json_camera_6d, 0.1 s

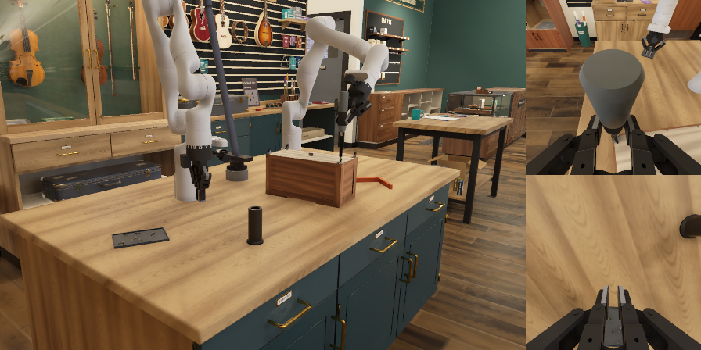R -185 52 1231, 0 97 24, 48 21 -85, 12. L 273 -194 1389, -49 76 -42, -77 -15 62, 30. Camera 464, 1 -97 -24
{"right": {"position": [-0.185, 0.052, 1.231], "rotation": [0.880, -0.110, 0.463, 0.475, 0.212, -0.854], "gripper": 0.012}, "left": {"position": [0.273, -0.194, 1.389], "rotation": [-0.410, -0.628, -0.662, -0.767, -0.154, 0.622], "gripper": 0.030}}

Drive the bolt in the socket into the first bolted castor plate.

{"right": {"position": [-0.218, 0.062, 1.215], "rotation": [0.789, -0.144, 0.597, 0.614, 0.191, -0.766], "gripper": 0.012}, "left": {"position": [0.273, -0.194, 1.389], "rotation": [-0.411, -0.627, -0.662, -0.767, -0.154, 0.622], "gripper": 0.000}}
